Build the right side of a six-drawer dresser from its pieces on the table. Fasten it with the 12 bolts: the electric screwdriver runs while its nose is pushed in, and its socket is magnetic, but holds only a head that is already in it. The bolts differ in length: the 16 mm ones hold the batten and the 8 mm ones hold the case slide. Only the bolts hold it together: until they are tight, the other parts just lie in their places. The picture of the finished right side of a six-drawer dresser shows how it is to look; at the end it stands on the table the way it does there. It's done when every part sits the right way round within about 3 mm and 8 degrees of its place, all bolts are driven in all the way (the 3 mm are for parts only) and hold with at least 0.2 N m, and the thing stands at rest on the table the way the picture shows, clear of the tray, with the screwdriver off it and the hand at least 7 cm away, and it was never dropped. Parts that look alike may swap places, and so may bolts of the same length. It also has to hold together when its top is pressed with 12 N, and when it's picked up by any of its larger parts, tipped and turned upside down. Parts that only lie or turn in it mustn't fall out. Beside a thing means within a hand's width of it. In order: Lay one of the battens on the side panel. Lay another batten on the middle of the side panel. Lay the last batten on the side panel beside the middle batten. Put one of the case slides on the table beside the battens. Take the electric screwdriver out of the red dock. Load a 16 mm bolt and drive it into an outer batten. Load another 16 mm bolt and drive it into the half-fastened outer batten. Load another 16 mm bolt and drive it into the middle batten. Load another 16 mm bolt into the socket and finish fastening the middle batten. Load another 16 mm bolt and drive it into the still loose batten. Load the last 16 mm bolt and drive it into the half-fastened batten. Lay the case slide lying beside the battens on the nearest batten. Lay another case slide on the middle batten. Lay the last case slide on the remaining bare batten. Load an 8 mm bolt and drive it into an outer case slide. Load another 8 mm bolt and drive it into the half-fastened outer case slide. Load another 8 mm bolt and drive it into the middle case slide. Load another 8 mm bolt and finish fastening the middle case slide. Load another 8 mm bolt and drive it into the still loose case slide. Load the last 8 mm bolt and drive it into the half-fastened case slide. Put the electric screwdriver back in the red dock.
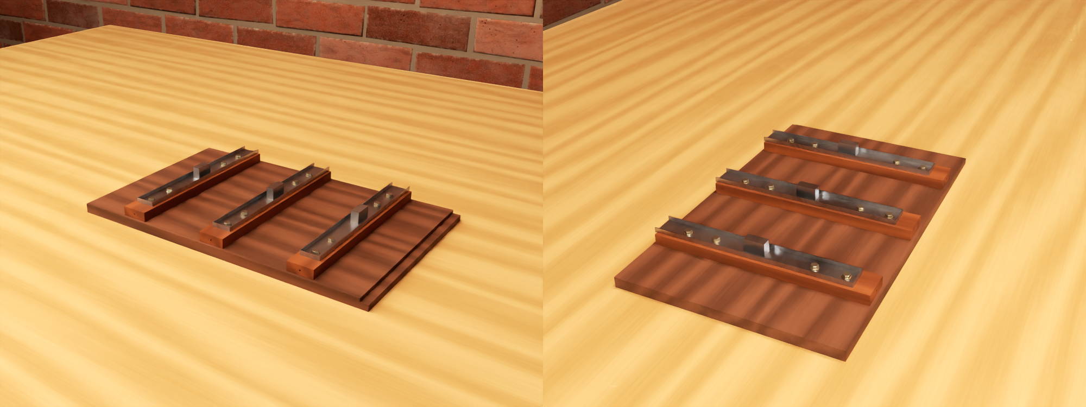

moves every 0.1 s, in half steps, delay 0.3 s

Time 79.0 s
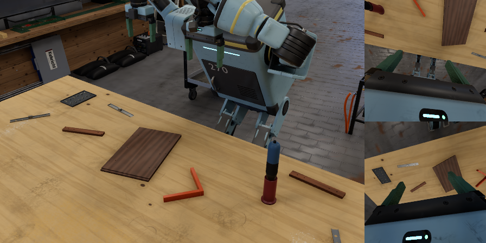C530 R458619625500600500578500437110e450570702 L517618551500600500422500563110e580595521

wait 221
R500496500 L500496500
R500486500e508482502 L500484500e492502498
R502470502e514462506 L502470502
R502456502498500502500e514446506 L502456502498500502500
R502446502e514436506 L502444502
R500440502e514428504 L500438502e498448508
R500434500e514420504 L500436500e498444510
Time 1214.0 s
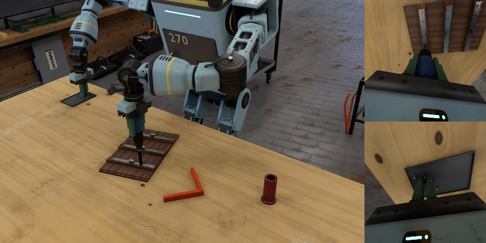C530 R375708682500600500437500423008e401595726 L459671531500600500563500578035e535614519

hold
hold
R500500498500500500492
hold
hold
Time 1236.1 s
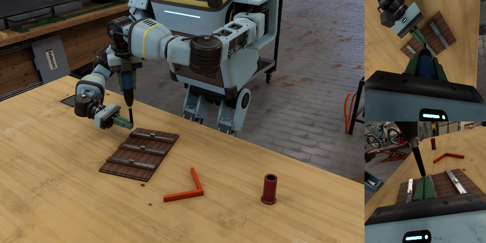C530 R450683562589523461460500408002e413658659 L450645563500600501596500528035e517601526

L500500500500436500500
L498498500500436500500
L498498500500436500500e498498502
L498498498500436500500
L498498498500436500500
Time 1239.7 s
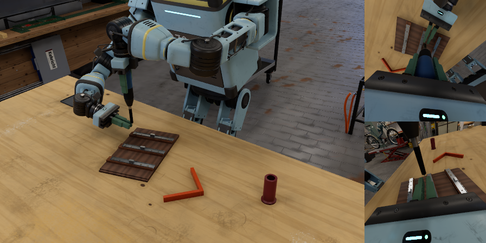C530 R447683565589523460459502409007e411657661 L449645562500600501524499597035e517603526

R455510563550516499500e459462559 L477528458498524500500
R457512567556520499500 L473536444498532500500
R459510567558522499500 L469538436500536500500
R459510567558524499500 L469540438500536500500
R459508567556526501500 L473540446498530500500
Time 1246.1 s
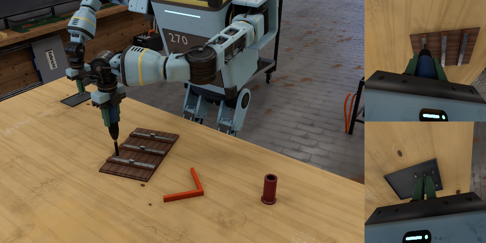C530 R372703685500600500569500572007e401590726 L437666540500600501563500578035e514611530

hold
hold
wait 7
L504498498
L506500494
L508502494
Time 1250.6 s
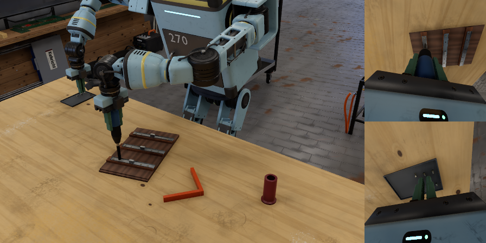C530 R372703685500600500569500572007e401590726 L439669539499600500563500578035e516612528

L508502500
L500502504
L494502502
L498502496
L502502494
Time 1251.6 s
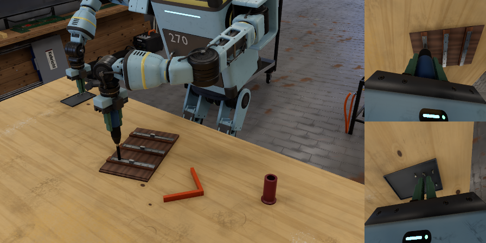C530 R372703685500600500569500572007e401590726 L439670539500600500563500578035e516612529

L498502496
hold
hold
hold
hold
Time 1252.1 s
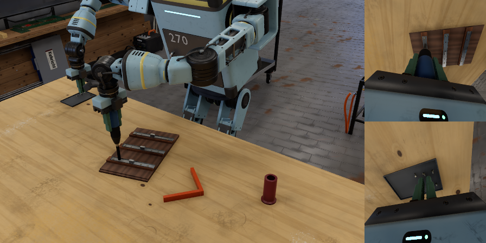C530 R372703685500600500569500572007e401590726 L438670538501600502563498578035e515612529

hold
hold
hold
hold
hold
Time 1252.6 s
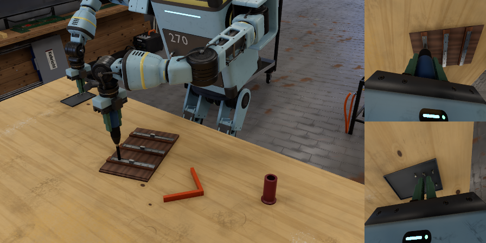C530 R372703685500600500569500572007e401590726 L438670538501600502563498578035e515612529

hold
hold
hold
hold
hold
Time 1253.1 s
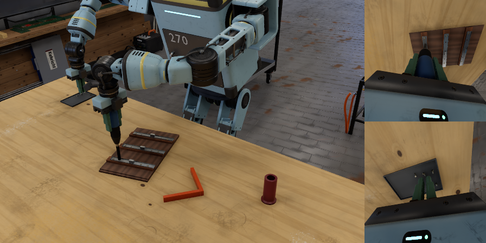C530 R372703685500600500569500572007e401590726 L438670538501600502563498578035e515612529

hold
hold
hold
hold
hold
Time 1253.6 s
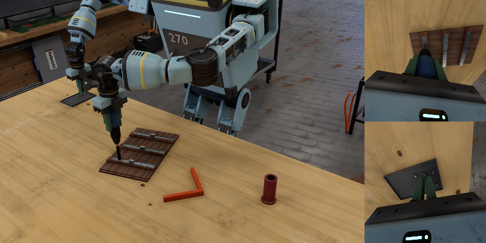C530 R372703685500600500569500572007e401590726 L438670538501600502563498578035e515612529

hold
hold
hold
hold
hold
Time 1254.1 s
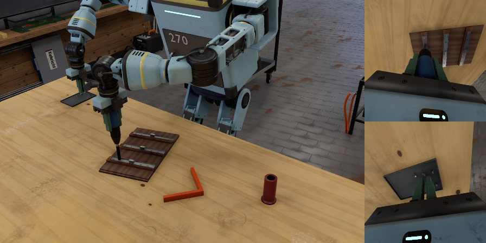C530 R372703685500600500569500572007e401590726 L438670538501600502563498578035e515612529

hold
hold
L500502498
L504502504
L506502506
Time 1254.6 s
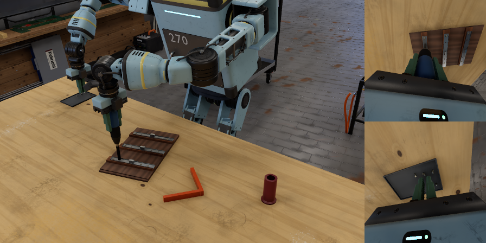C530 R372703685500600500569500572007e401590726 L438670538501600502563498578035e515612529

hold
hold
L502502502
hold
hold
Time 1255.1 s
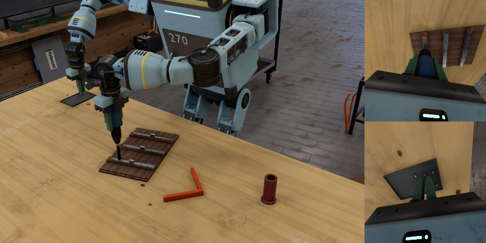C530 R372703685500600500569500572007e401590726 L439670539499600500563501578035e516612528

hold
hold
hold
hold
hold
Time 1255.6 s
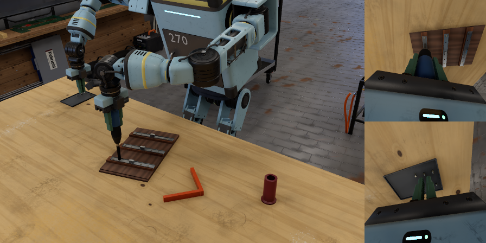C530 R372703685500600500569500572007e401590726 L439670539499600500563501578035e516612528

hold
hold
hold
hold
hold
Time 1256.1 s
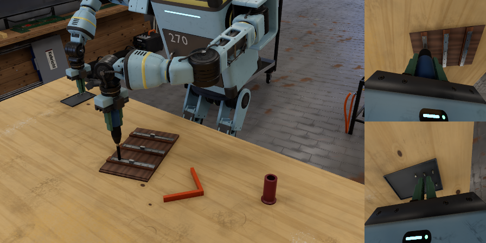C530 R372703685500600500569500572007e401590726 L439670539499600500563501578035e516612528

hold
hold
hold
hold
hold
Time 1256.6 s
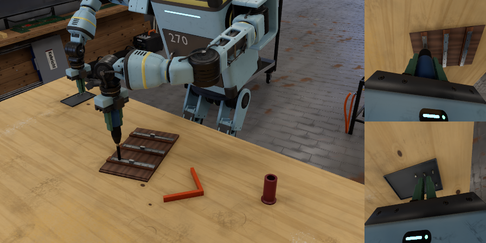C530 R372703685500600500569500572007e401590726 L439670539499600500563501578035e516612528

hold
hold
hold
hold
hold
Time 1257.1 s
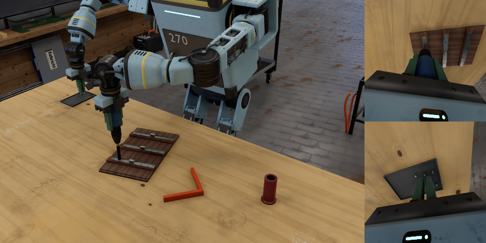C530 R372703685500600500569500572007e401590726 L439670539499600500563501578035e516612528

hold
hold
hold
L500502500
L498502498
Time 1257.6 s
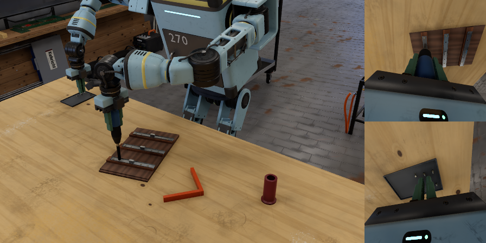C530 R372703685500600500569500572007e401590726 L439670539499600500563501578035e516612528

hold
L498504500
hold
L500506500
hold
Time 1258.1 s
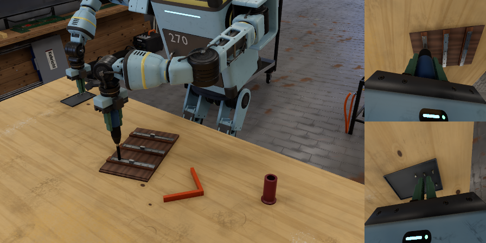C530 R372703685500600500569500572007e401590726 L439670539500600500563500578035e516612529

hold
hold
hold
hold
hold
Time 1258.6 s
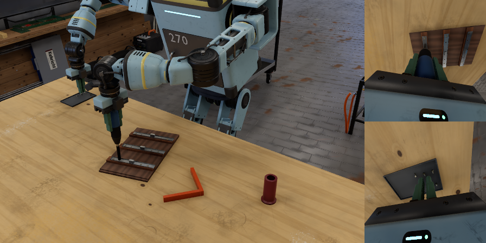C530 R372703685500600500569500572007e401590726 L439670539500600500563500578035e516612529

hold
hold
hold
L500506500
L500508500
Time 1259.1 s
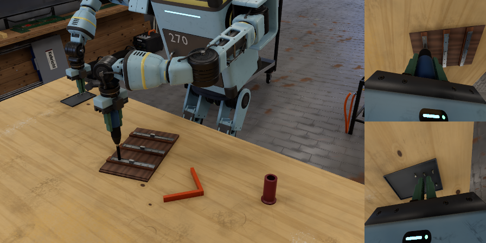C530 R372703685500600500569500572007e401590726 L439670539500600500563500578035e516612529

hold
hold
hold
hold
hold
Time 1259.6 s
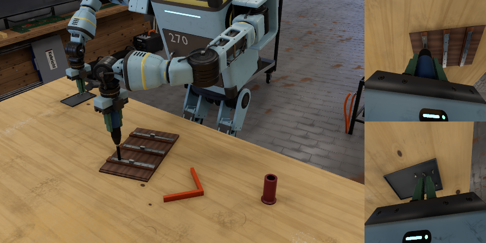C530 R372703685500600500569500572007e401590726 L439670539500600500563500578035e516612529

L500506500
hold
L500508500
hold
hold
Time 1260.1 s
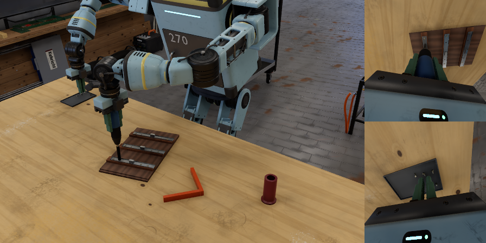C530 R372703685500600500569500572007e401590726 L439671539500600500563500578035e516613529

hold
hold
hold
L500508500
hold
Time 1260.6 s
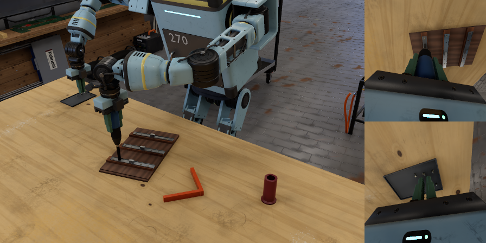C530 R372703685500600500569500572007e401590726 L439671539500600500563500578035e516613529

hold
hold
hold
hold
hold
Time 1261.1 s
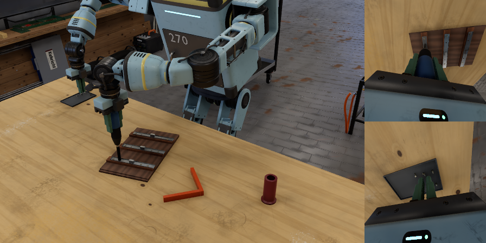C530 R372703685500600500569500572007e401590726 L439671539500600500563500578035e516613529

hold
L498508500
hold
L500506500
L500506500500502500500
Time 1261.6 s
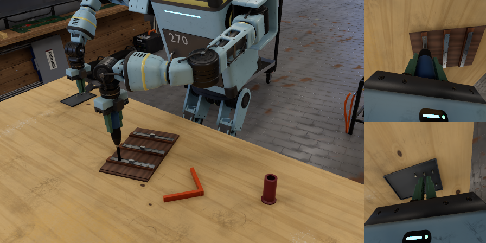C530 R372703685500600500569500572007e401590726 L439671539500600500562500578035e515613529

hold
hold
hold
hold
hold
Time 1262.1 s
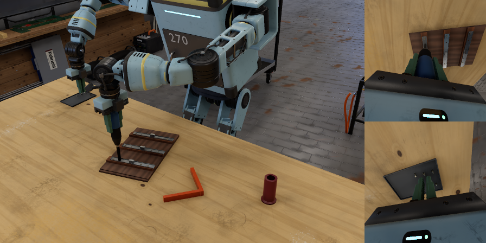C530 R372703685500600500569500572007e401590726 L439671539500600500563500578035e515613529

hold
hold
hold
hold
hold
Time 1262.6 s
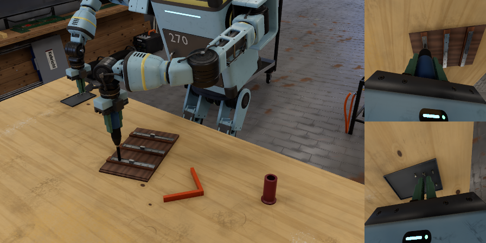C530 R372703685500600500569500572007e401590726 L439671539500600500563500578035e515613529

hold
hold
hold
hold
hold
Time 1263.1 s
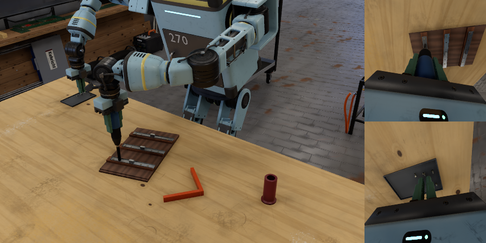C530 R372703685500600500569500572007e401590726 L439671539500600500563500578035e515613529

hold
hold
hold
hold
hold
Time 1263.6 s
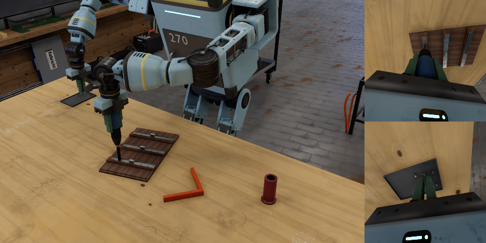C530 R372703685500600500569500572007e401590726 L439671539500600500563500578035e515613529

hold
hold
R500502500500496500500
R500506500500486500500
R502508502500480500500
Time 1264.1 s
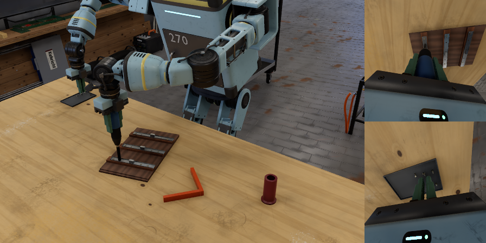C530 R372703685500600500569500572007e401590726 L439671539500600500563500578035e515613529

R502510502500480500500
R502510502500482500500
R500508502500486500500
R500508500500492500500
R500508498
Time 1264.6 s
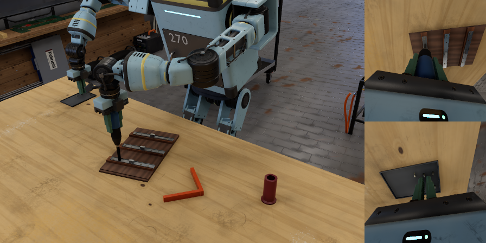C530 R373705685500600500558500581007e401591726 L439671539500600500563500578035e515613529

R500508498
R500506498
R502504500
R500504500
R500504500
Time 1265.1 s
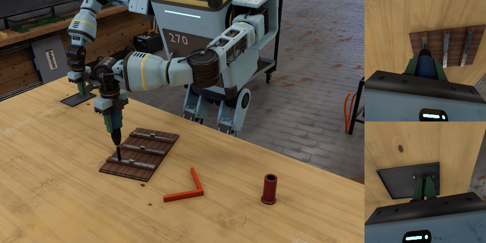C530 R373707685500600500554500584007e400593725 L439671539500600500563500578035e515613529

R500504498
R500504498
R500500500
hold
hold
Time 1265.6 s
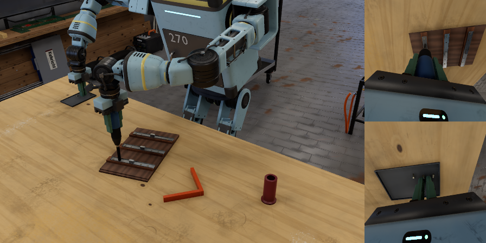C530 R373708685500600500554500584007e400593725 L439671539500600500563500578035e515613529

hold
hold
hold
R498500498500500500493
hold
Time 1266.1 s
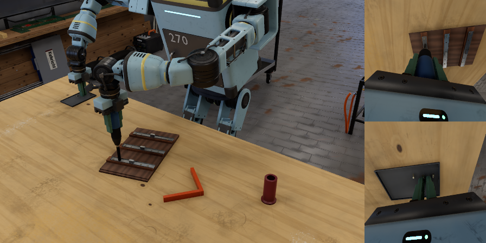C530 R373708685500600500554500584007e400593725 L439671539500600500563500578035e515613529

hold
hold
hold
R500496500
R500490500
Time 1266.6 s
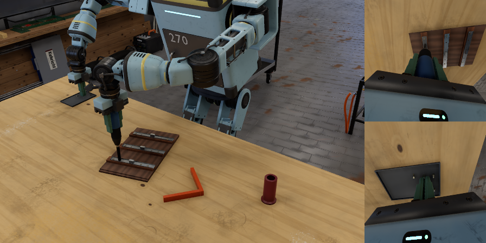C530 R373708685500600500554500584002e400593725 L439671539500600500563500578035e515613529

R500482500
R500474498
R500480498
hold
R500500500
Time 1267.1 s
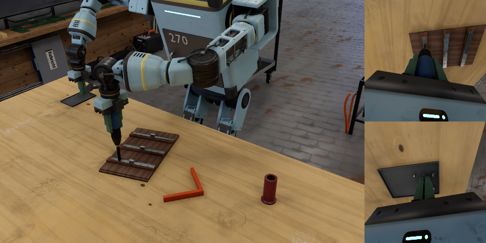C530 R373704685500600500554500584002e401590726 L439671539500600500563500578035e515613529

hold
hold
hold
hold
hold
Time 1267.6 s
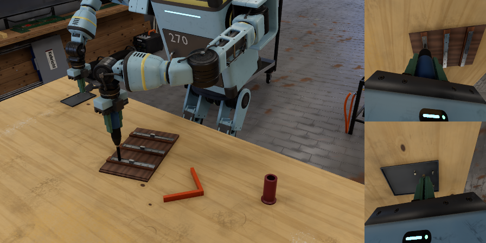C530 R373703685500600500554500584002e401590726 L439671539500600500563500578035e515613529

hold
hold
hold
hold
hold
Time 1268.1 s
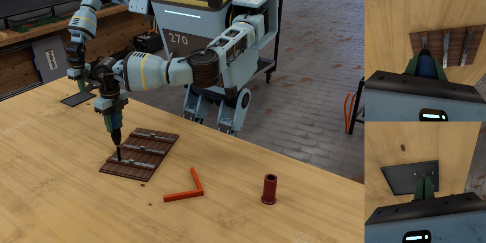C530 R373703685500600500554500584002e401590726 L439671539500600500563500578035e515613529

hold
hold
hold
hold
hold
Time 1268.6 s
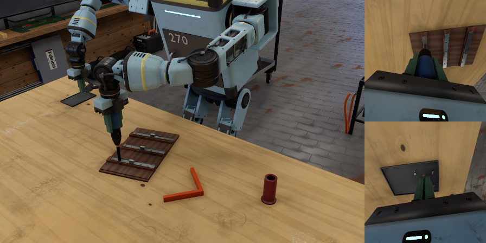C530 R373703685500600500554500584002e401590726 L439671539500600500563500578035e515613529

hold
hold
hold
hold
hold
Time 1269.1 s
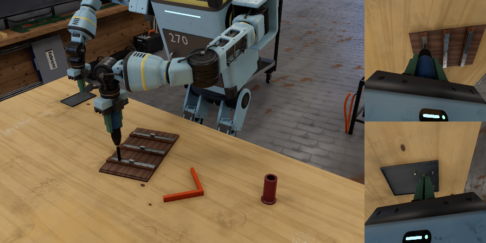C530 R373703685500600500554500584002e401590726 L439671539500600500563500578035e515613529

hold
hold
hold
hold
hold
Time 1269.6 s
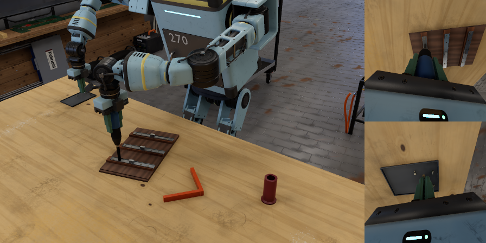C530 R373703685500600500554500584002e401590726 L439671539500600500563500578035e515613529

hold
hold
hold
hold
hold
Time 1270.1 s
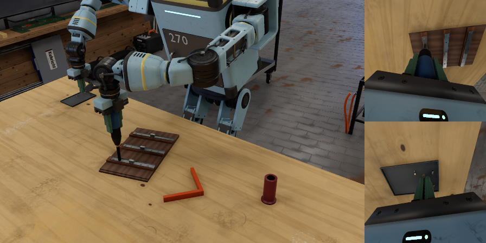C530 R373703685500600500554500584002e401590726 L439671539500600500563500577035e515613529

hold
hold
hold
hold
hold
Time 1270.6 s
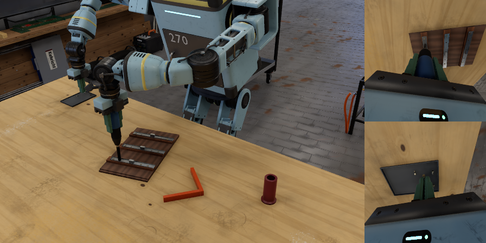C530 R373703685500600500554500584002e401590726 L439671539500600500563500577035e515613529

hold
hold
hold
R500496498500498500500
R502490494500496498500
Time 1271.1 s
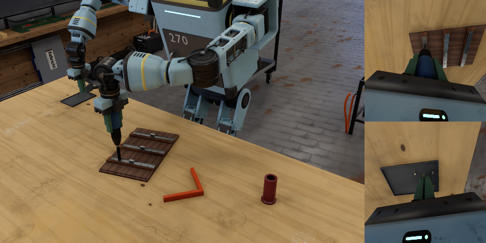C530 R373703685500600500554500584002e401590726 L439671539500600500563500577035e515613529

R510482484498486498500
R522474472496474496500
R533472454494460492500
R543476435492448488500
R549482425490440488500
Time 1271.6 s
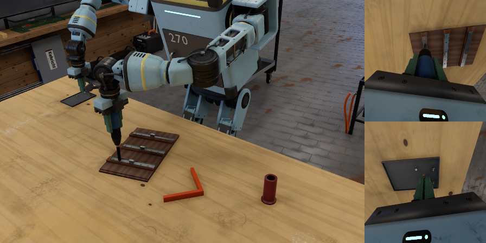C530 R375699681501600499544501590002e402588727 L439671539500600500563500578035e515613529

R551482423488436490500
R553484425486436490500
R553486423484436490500
R551488423482436490500
R551492423482438492500
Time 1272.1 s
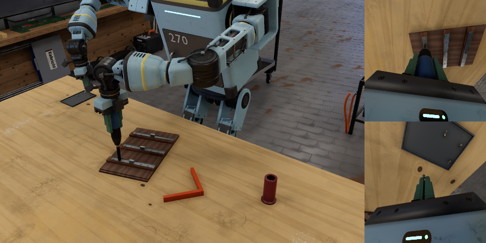C530 R388694662514599493490508599002e400593724 L439671539500600500563500577035e515613529

R551494425480438492500
R553492423478438492500
R551494425476440494500
R553498425472440494500
R551500425472440496500e491554454
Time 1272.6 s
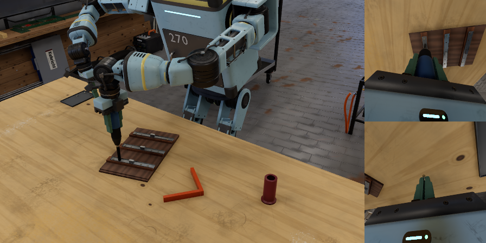C530 R402691641527595488438527574002e396608718 L439671539500600500563500577035e515613529

R553502425470440496500
R553502421468440498500
R555504421468442498500
R555504421466444498500
R551508421464446499500
